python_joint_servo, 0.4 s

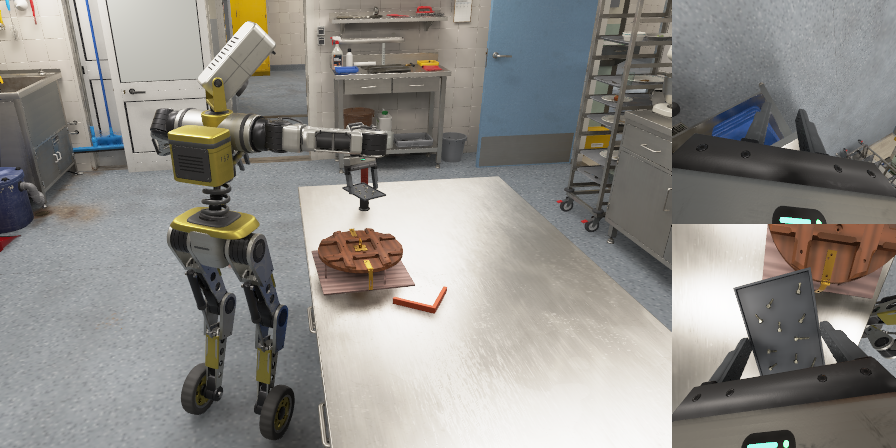R joints 80 81 -90 116 80 -97 162, 326 -408 193, -16 -21 -96, -81 59 1, 96. L joints 51 40 -53 88 -130 80 120, 554 241 135, 34 -3 -94, 93 -10 34, 35. Torso joints 452. Base. Camera -1452 -1050 926, 83 35 -42, 38 -92 -1
right.servo_j([1.401, 1.416, -1.564, 2.028, 1.397, -1.693, 2.820])
right.gripper.move(0.096)
left.servo_j([0.882, 0.707, -0.920, 1.538, -2.261, 1.393, 2.098])
left.gripper.move(0.035)
torso.move(0.452)
base.move(0.000, 0.000, 0.000)

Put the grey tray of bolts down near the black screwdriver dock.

right.servo_j([1.406, 1.271, -1.544, 1.967, 1.392, -1.720, 2.819])
right.gripper.move(0.089)
left.servo_j([0.812, 0.840, -0.874, 1.630, -2.241, 1.383, 2.155])
base.move(0.000, 0.000, -0.038)
